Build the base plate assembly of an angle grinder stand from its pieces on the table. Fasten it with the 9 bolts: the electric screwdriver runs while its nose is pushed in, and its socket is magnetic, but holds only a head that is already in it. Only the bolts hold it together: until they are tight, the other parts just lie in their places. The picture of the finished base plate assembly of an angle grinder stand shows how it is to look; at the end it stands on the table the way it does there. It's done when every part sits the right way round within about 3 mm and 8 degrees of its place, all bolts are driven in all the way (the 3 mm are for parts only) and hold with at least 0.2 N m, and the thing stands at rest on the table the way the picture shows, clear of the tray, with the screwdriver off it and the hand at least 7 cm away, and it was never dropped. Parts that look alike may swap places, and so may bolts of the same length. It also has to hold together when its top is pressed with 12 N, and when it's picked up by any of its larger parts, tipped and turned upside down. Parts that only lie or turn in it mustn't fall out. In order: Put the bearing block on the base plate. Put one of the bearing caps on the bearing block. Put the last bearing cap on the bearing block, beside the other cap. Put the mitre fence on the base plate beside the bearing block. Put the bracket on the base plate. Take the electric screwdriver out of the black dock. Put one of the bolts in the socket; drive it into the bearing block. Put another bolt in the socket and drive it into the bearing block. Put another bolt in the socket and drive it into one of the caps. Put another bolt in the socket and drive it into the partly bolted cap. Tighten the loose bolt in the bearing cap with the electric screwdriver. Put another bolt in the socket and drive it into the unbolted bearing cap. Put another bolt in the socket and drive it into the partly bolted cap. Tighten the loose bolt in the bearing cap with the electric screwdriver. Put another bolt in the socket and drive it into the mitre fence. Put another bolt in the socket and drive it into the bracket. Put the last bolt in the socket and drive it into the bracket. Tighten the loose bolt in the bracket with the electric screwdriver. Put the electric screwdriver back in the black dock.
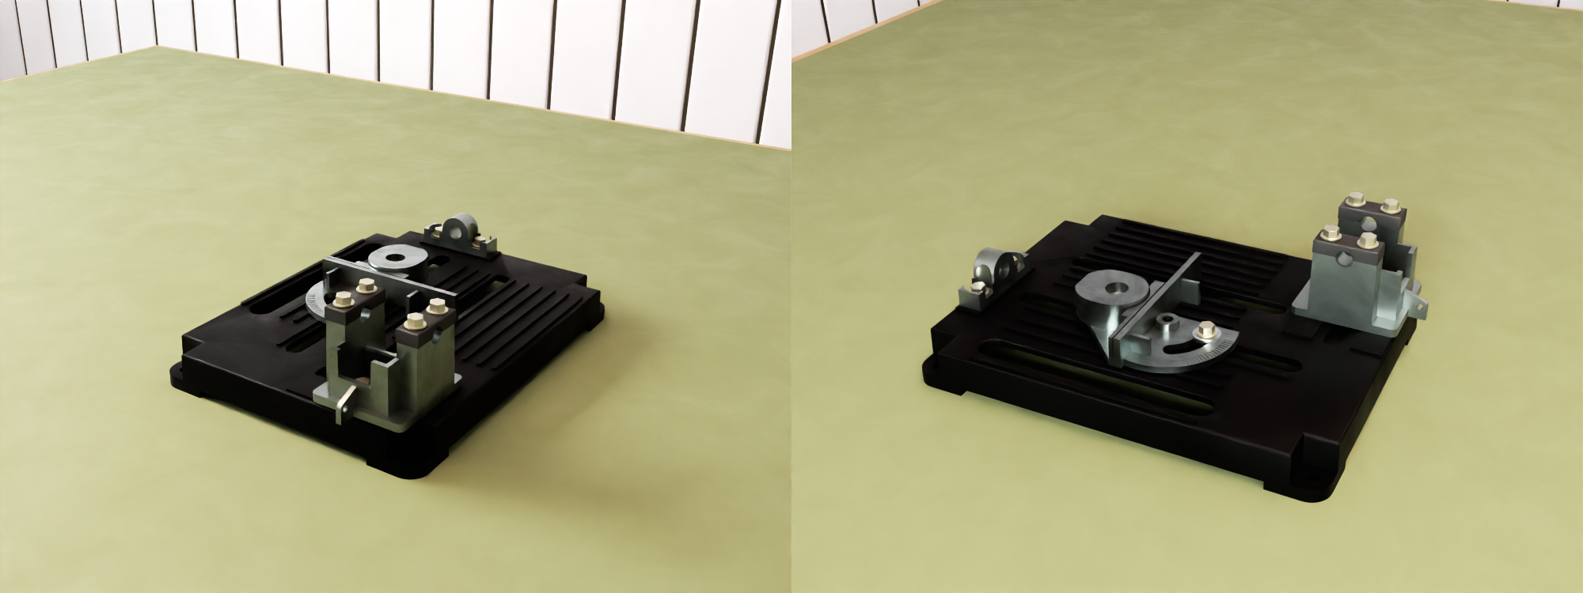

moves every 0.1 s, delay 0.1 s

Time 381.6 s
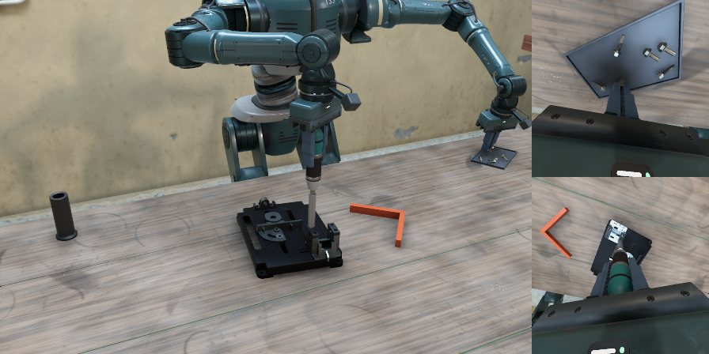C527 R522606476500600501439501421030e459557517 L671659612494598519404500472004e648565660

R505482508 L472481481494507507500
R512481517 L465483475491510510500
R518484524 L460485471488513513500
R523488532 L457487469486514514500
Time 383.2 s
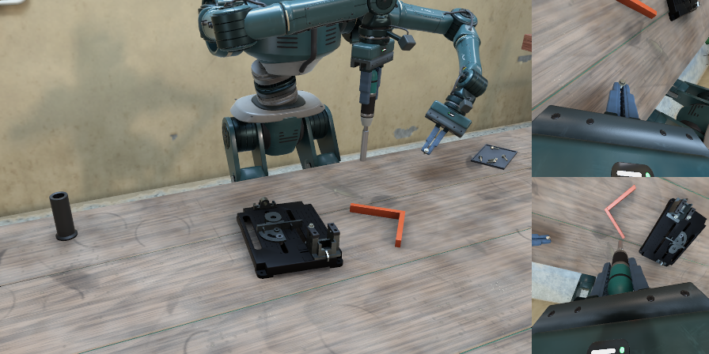C527 R558591527500600501439500421030e485549519 L606641564444577469422463550004e649575652

R510500515 L458494468480508505500
R505500507 L457495469480507504500
L456495469479507504500
L457495470478506504500
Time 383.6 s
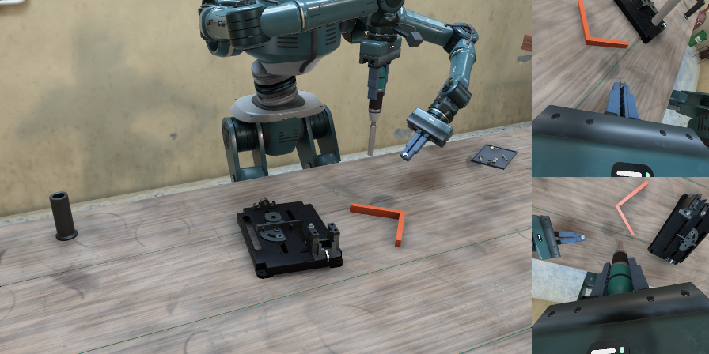C527 R563592535500600501439501421030e490549521 L588639551434562457431475568004e648584643

L459495471477506503500
L464496474480504502500
L471497479485503502500
L479498485490502501500
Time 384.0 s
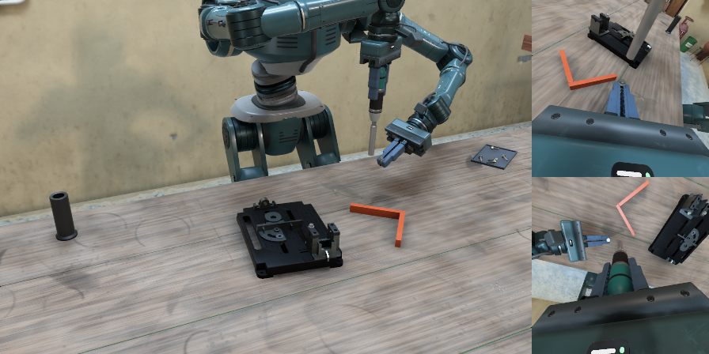C527 R563592535500600501439501421030e491549521 L569637538427542446439497579004e641600633

L487499491494501501500
L493500496
hold
hold
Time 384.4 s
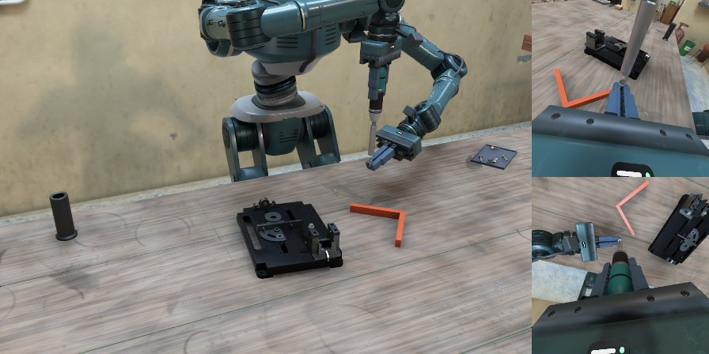C527 R563592535500600501439501421030e491549521 L564636534426536444440502580004e638603631

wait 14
R500501500
R500504501
R499507501
R499508501
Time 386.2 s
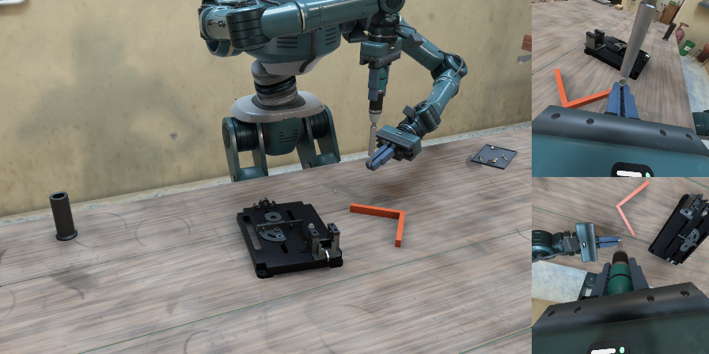C527 R563593535500600501439501421030e491550521 L564636534426537444440502580004e638603631

R500508501 L500499500
R500507501
R500507500
R500508500
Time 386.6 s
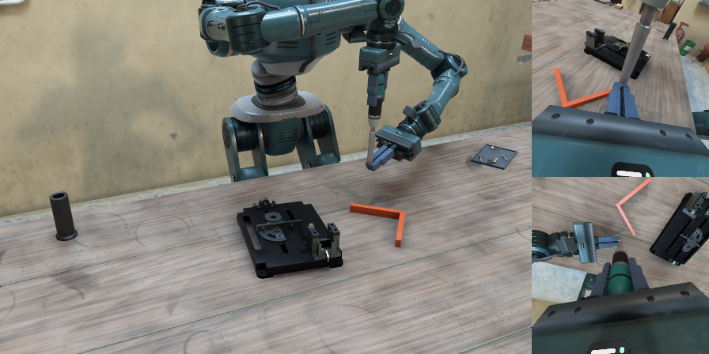C527 R563596535500600501438501421030e490551521 L564637534426537444440502580004e639603631

R500507500
R500506500
hold
hold
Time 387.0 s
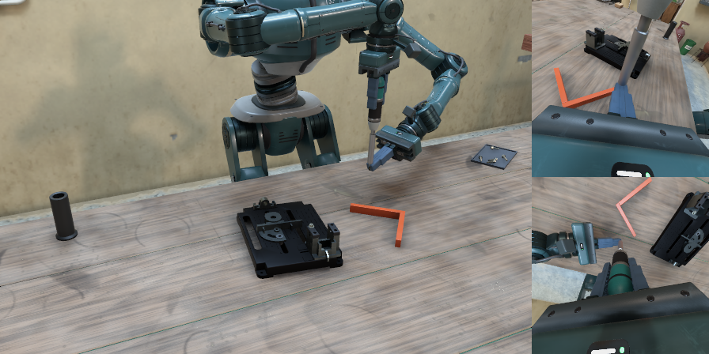C527 R563598535500600501439501421030e490552520 L564637534426537444440502580000e639603631

hold
R500501501
R500500501
R500498501
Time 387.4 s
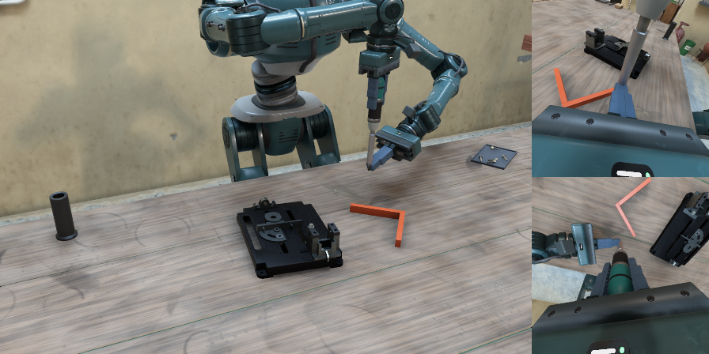C527 R563597535500600500438500421030e490552520 L564636534426537444440502580000e639603631

hold
R500500501
hold
L499500500500500500500
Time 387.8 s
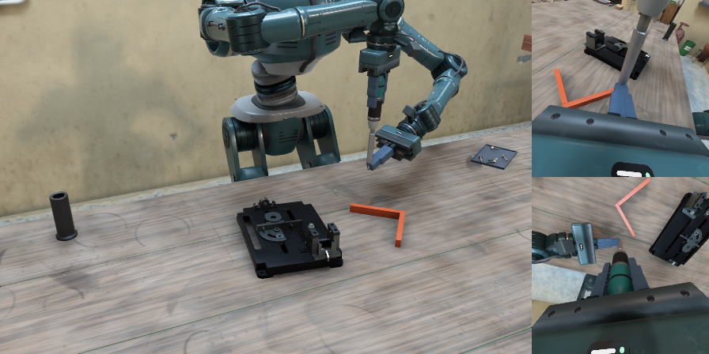C527 R563597535500600500438500421030e490552521 L564636534426537444440502580000e639603631

L500500500
hold
hold
hold
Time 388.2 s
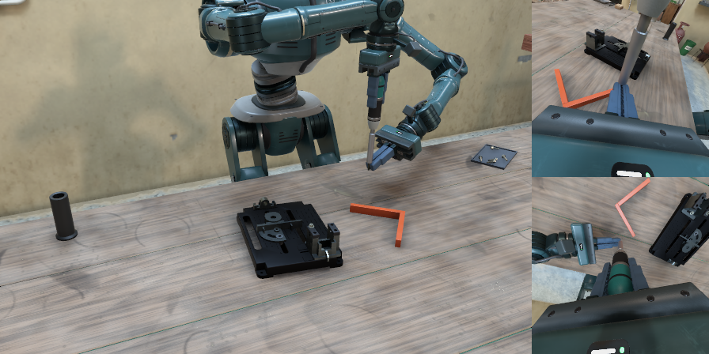C527 R563597535500600500438500421030e490552521 L564636534426537444440502580003e639603631

hold
hold
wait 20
L499500500500500500515
L500500500500500500506
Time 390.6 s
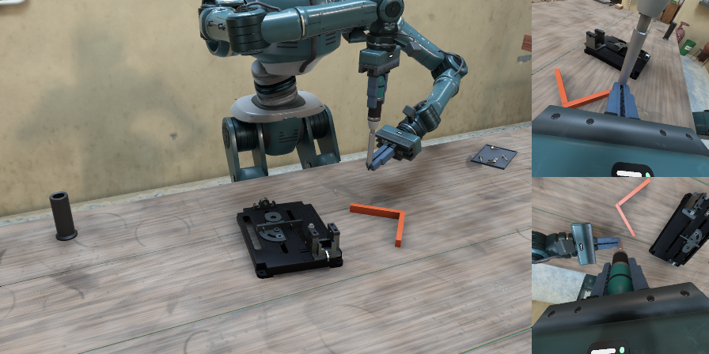C527 R563597535500600500438500421030e490552521 L564636534426537444440502580004e639603631

hold
hold
hold
R500497500 L502498502
R500494499 L507497505
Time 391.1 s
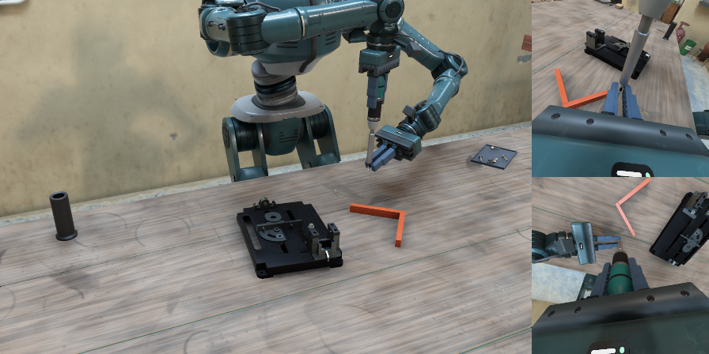C527 R563597535500600501439501421030e490552521 L564636535426537444440502580009e639602631

R497490494 L517497512500500499500
R493487487 L526498519500500497500
R487488477 L535500524501501494500
R480491467 L539501528502502490500
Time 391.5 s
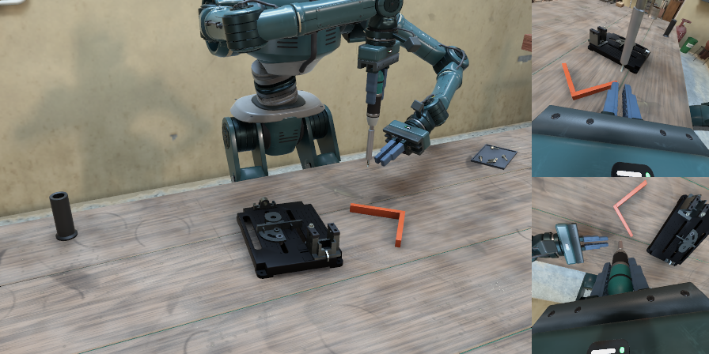C527 R560593530500600501439501421030e487550520 L575635542428541444440504580009e642597640

R475494459 L542503529502502485500
R474495456 L543504529502502482500
R473498456 L544504530503503482500
R473500456 L544505531504504483500
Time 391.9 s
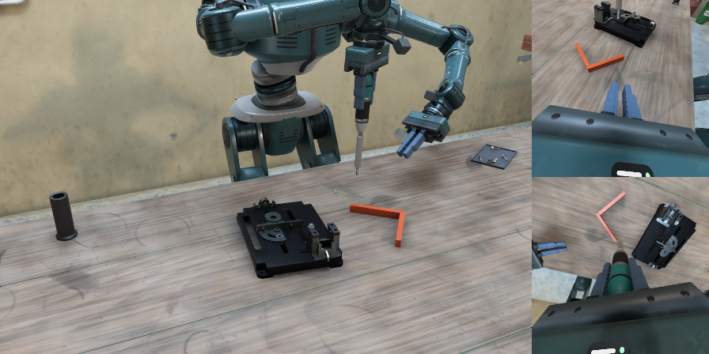C527 R550591512500600501439501421030e476550518 L593636554438559448445516582009e647581652

R473502456 L544506531504504483500
R473502456 L544507530504504484500
R474503457 L544507529504504484500
R474503457 L544507529504504485500
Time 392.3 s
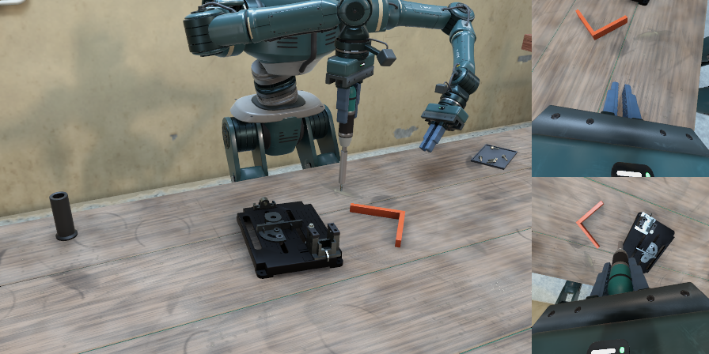C527 R538592494500600501439501421030e468552517 L611638567451575455455523586009e648567660

R475506458 L544508530505505485500
R475508460 L545508530505505485500
R478511466 L545508530505505485500
R481512472 L546509531506505485500
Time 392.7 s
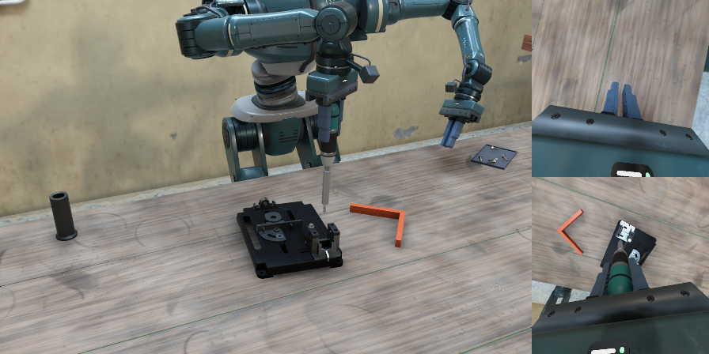C527 R528595479500600501439501421030e465553517 L628641577464585462465526590009e647559664

R488510481 L546509531506506486500
R494506489 L547508531506506486500
R498502496 L547508532507506485500
L546509533508506484500e497493505
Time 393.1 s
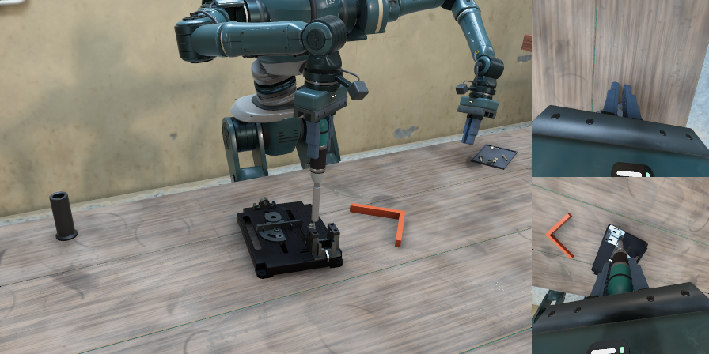C527 R524599471500600501439501421030e464555517 L649645592483595473480523595009e645550667

L545510532509507484500
L545510531509507484500
L545511531511508483500
L544511529511508483500
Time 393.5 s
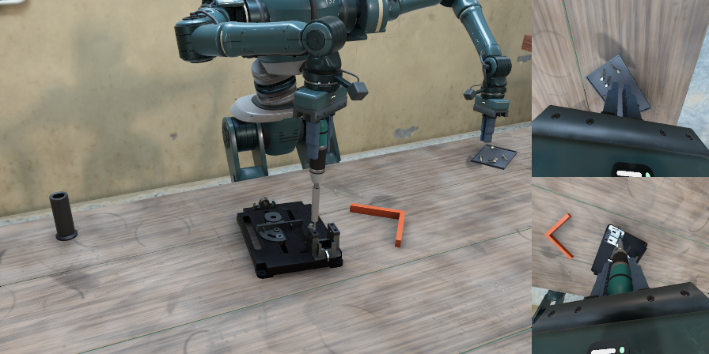C527 R524599471500600501439501421030e464555517 L666649604501599485493515599009e645549668

L538510524510507486500
L530510520508505489500
L520508513505503493500
L511505508503502496500
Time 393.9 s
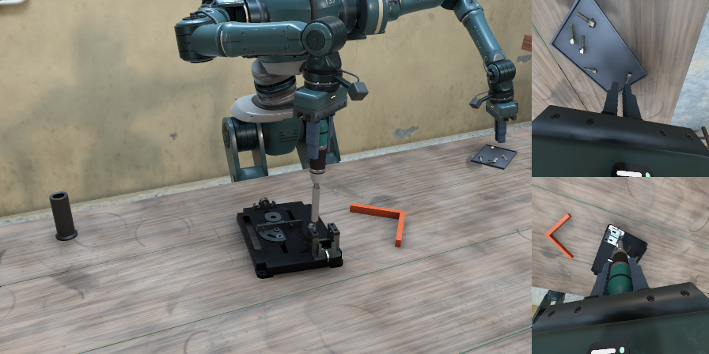C527 R524599471500600501439501421030e464555517 L681654614519598498504501600009e646552666

L504502503
hold
hold
L500500500
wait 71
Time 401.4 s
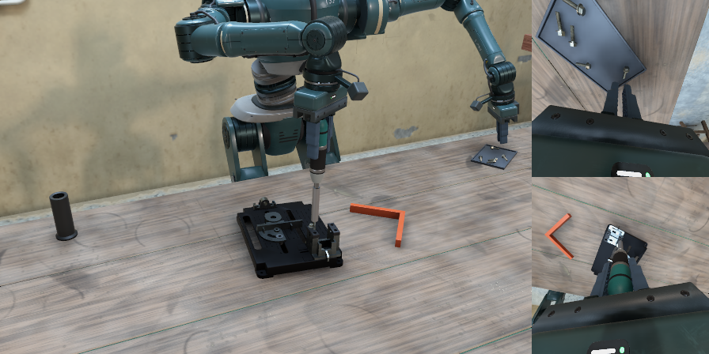C527 R524599471500600501439501421030e464555517 L683655615521598499505500600009e646552666

hold
R500500500 L498502500
R500502500 L496504500500501500500
R500503500 L493507500
R500504500 L493508500500501500500
R501504500 L495510500500501500500
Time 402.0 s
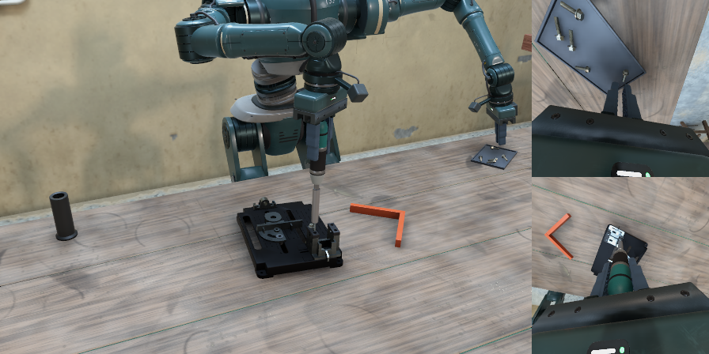C527 R524600471500600501439501421030e464555517 L681657614521598499506500600009e646553666

R501503500 L498511501500501500500
R500502500 L499509501
R500503500 L499507500
L499507500
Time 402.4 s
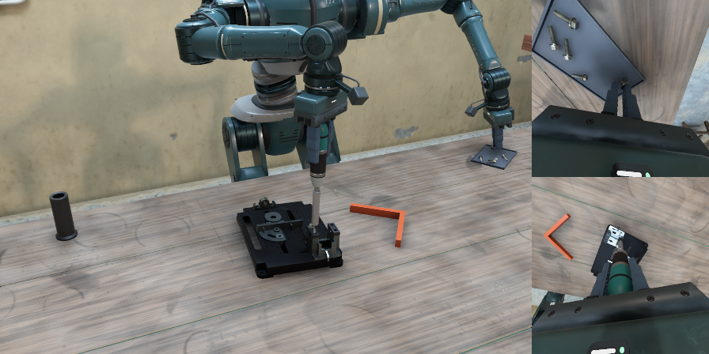C527 R524601471500600501439501421030e464556517 L680659615521598498507500600009e646555665

hold
L499507500500500501491
hold
hold
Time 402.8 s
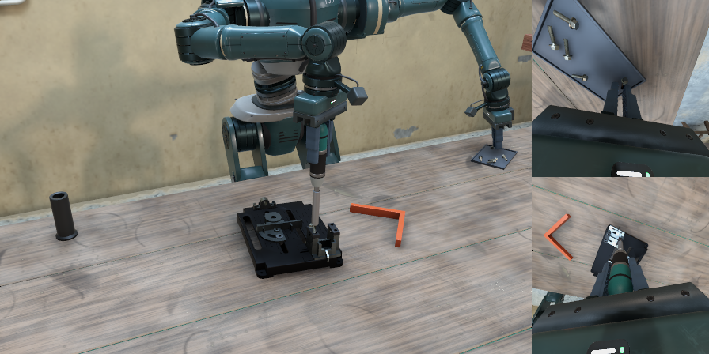C527 R524601471500600501439501421030e464556517 L680659615521598499507500600004e646555666

hold
hold
hold
hold
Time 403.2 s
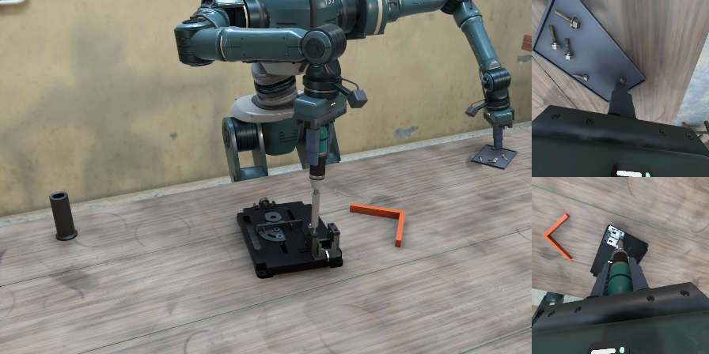C527 R524603471500600501439501421030e464556517 L680659614521598498507500600000e646555665

hold
hold
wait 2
R501500500
R501502500
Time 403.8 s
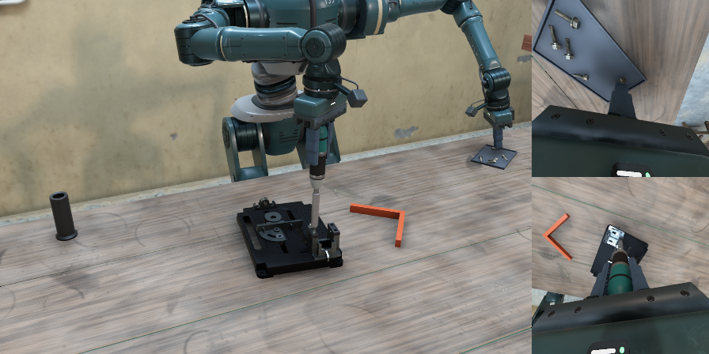C527 R524602471500600501439501421030e464556517 L680659614521598498507500600000e646555665

R500504499
R500505499
R501504499
R501502499
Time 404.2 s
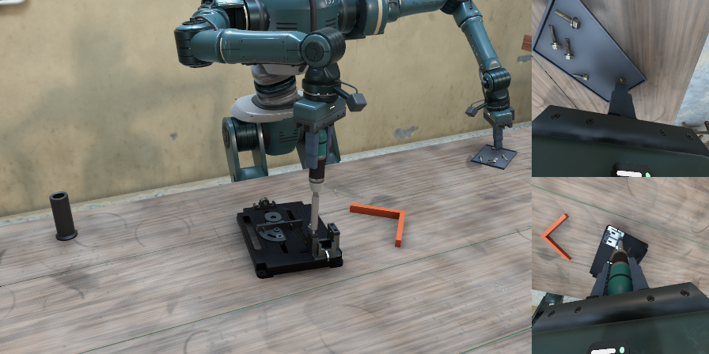C527 R523604471500600501439501421030e464557517 L680659614521598498507500600000e646555665

hold
R502501500
hold
R502501501
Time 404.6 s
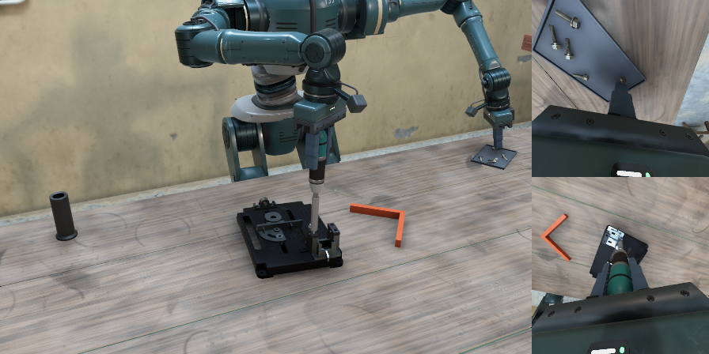C527 R524604471500600501439501421030e465557517 L680659614521598498507501600000e646555665

hold
R500501501
hold
R499501500
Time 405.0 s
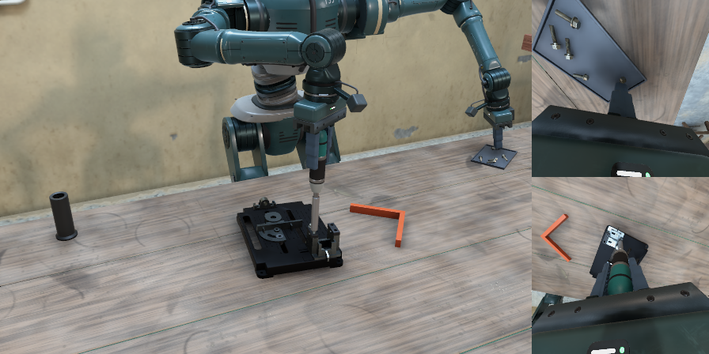C527 R524604471500600500439500421030e464557517 L680659614521598498507501600000e646555665

hold
R500502499
R502502498
hold
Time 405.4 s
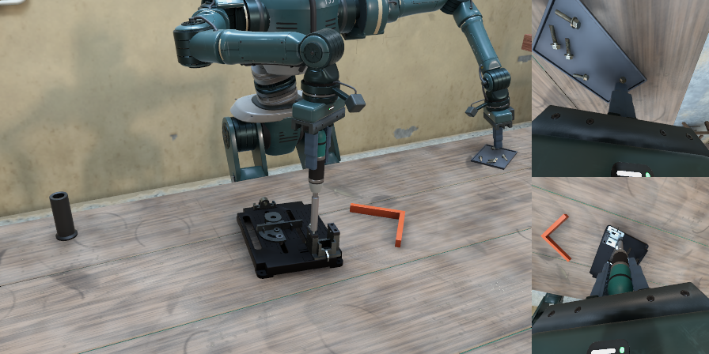C527 R523604471500600501438501421030e464557517 L680659614521598498507501600000e646555665

R503502499
R503502500
R502502502
R501502502
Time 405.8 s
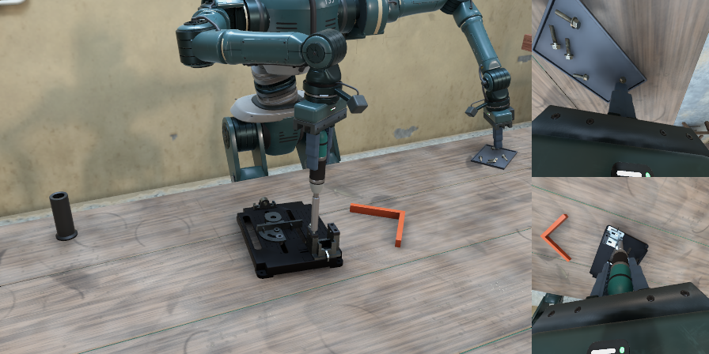C527 R524605471500600501438500421030e465557517 L680659614521598498507501600000e646555665

R500502501
R500502500
R500503499
R500504499
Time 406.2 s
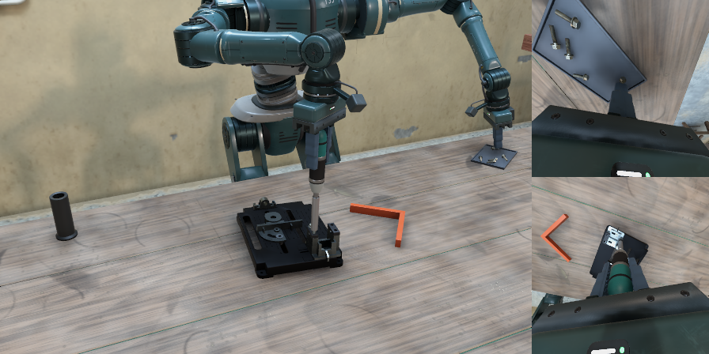C527 R524605471500600501439501421030e464557517 L680659614521598498507501600000e646555665

R501505499
R501505500
R501505500
hold
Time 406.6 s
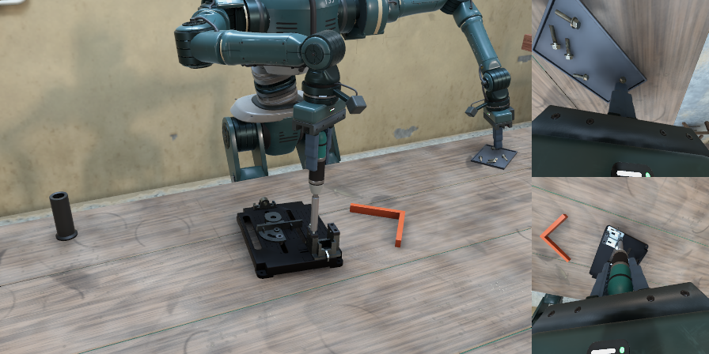C527 R523605471500600500438500421030e464557517 L680659614521598498507501600000e646555665

R502505501
R501502499500500500500 L501501499500500500500
R500498498500500500500
L501501500
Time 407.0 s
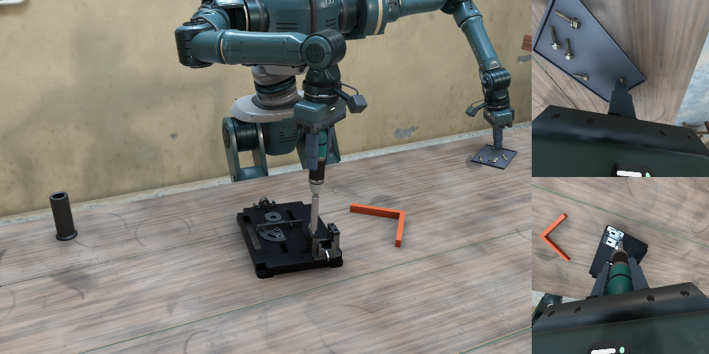C527 R523604471499600500439500421030e464557517 L680659614521598498507501600000e646554666

hold
hold
hold
hold
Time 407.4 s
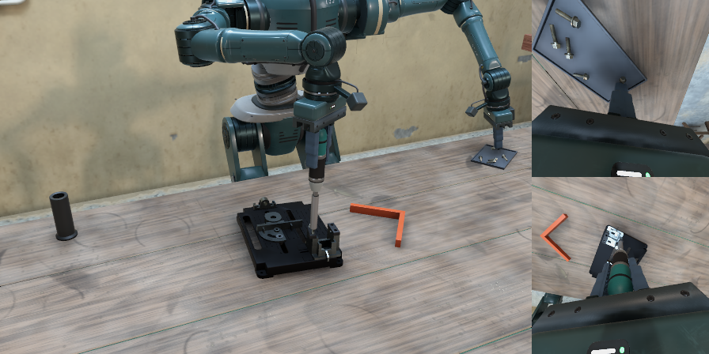C527 R523605471499600501439500421030e464557517 L680659614521598498507501600000e646554666

R501499501
R502498501
R502498501501500499500
R501496500
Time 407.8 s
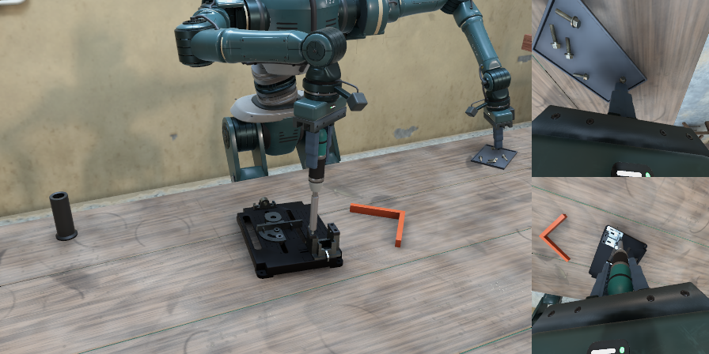C527 R523604471499600500439499421030e464557517 L680659614521598498507501600000e646554666

hold
hold
hold
R500499500
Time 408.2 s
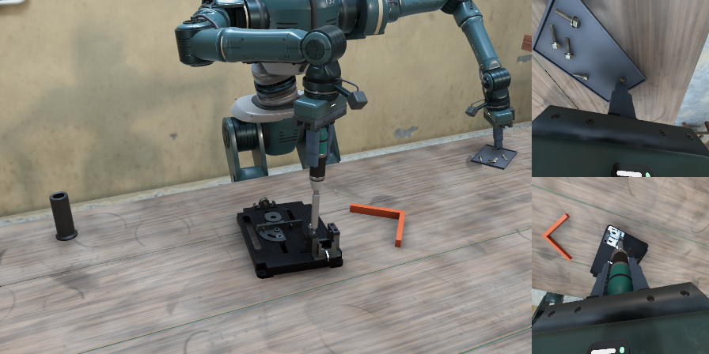C527 R524603471500600501439501421030e464557517 L680659614521598498507501600000e646554666

hold
hold
hold
hold
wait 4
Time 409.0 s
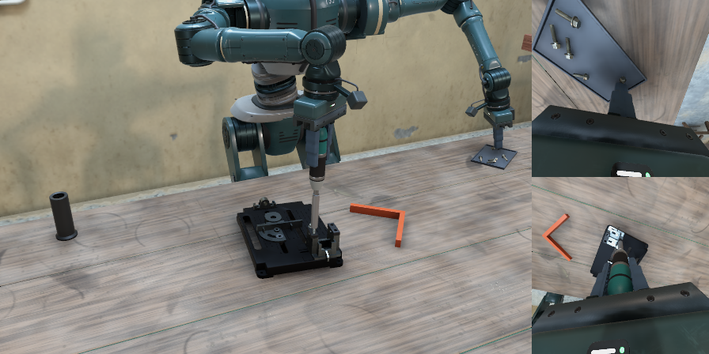C527 R524603471500600501439501421030e464556517 L680659614521598498507501600000e646554666

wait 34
R500500500
R501502499
R501503499
R501503500
R500502500
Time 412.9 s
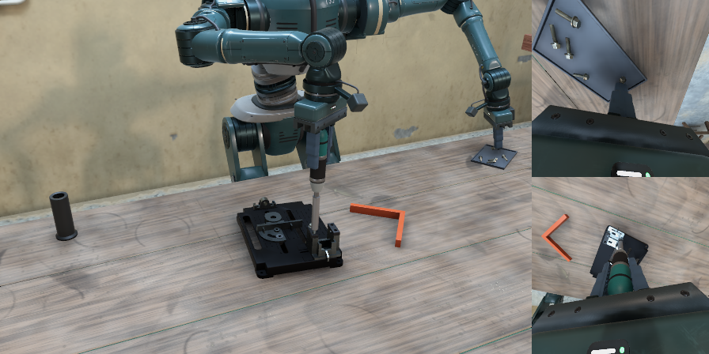C527 R524604471500600501439501421030e465557517 L680659614521598498507501600000e646554666

R500501499
hold
R501500499
R501500500
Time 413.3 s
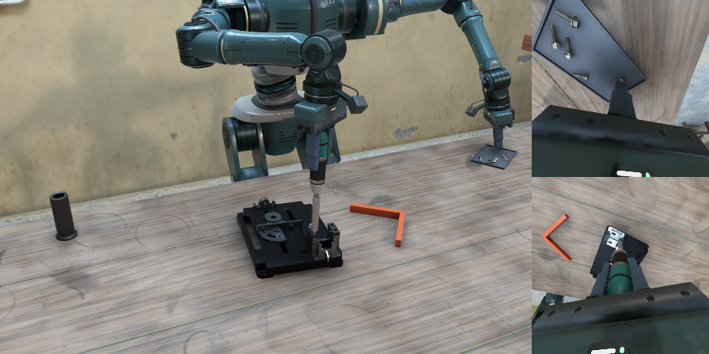C527 R524605470500600502439501421030e465557517 L680659614521598498507501600000e646554666

R501500501
R500500502
R499500501
hold
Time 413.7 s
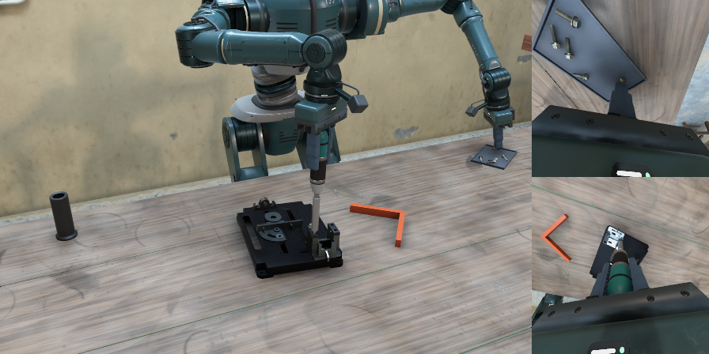C527 R524605471500600501439500421030e465557517 L680659614521598498507501600000e646554666

R498500499
R499500498
R500501498
hold
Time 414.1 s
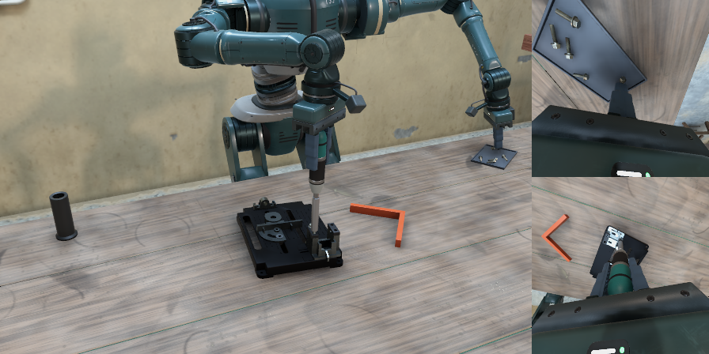C527 R524605470501600501439502421030e464557517 L680659614521598498507501600000e646554666

R502501499
R502501500
R502501501
R501501502
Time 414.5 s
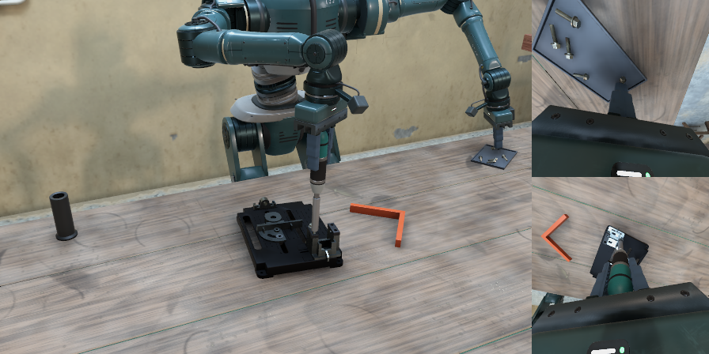C527 R524605471500600501439501421030e465557517 L680659614521598498507501600000e646554666

R500501502
R499501502
R498501501
R498501499
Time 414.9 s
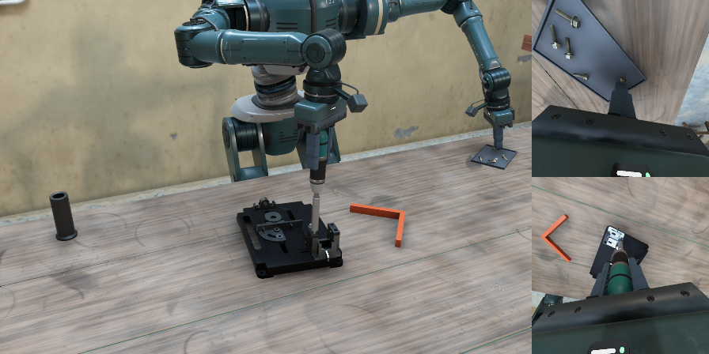C527 R524605471500600500439500421030e464557517 L680659614521598498507501600000e646554666

R499501498
R500501498
R502501499
R502502500
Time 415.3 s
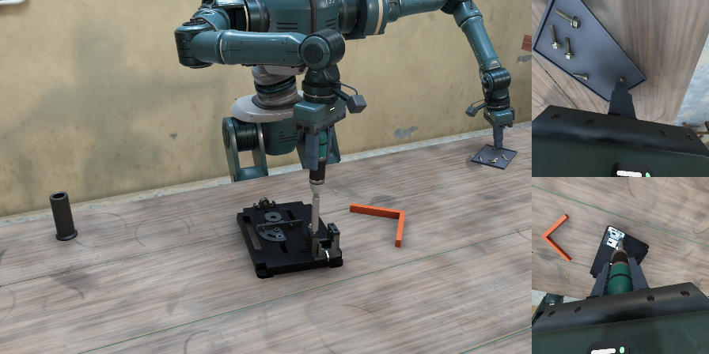C527 R524605471500600501439501421030e464557517 L680659614521598498507501600000e646554666

R501504500
R500505500
hold
R500504500
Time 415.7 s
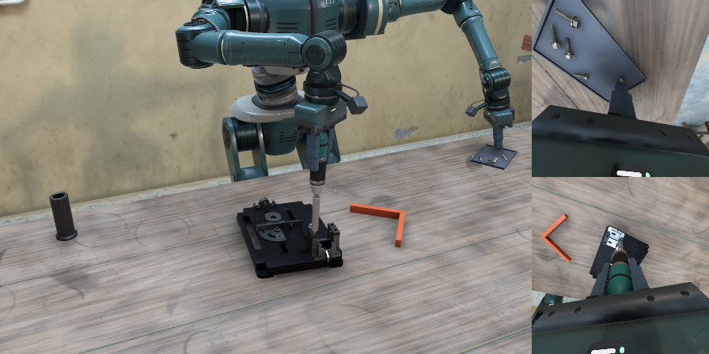C527 R524605471500600501439501421030e465558517 L680659614521598498507501600000e646554666

R500505500
hold
R499505499
hold
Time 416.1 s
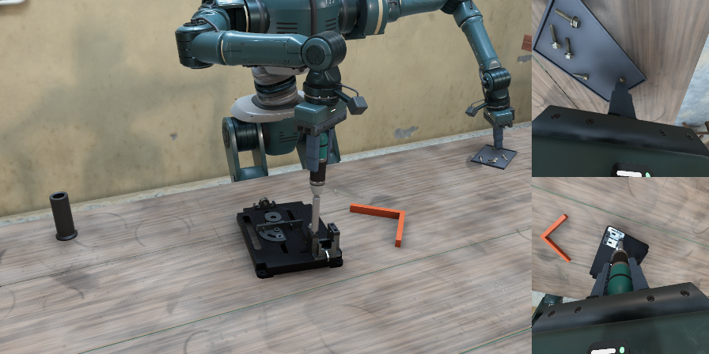C527 R524606471500600501439501421030e464558517 L680659614521598498507501600000e646554666

hold
hold
R500505500
hold
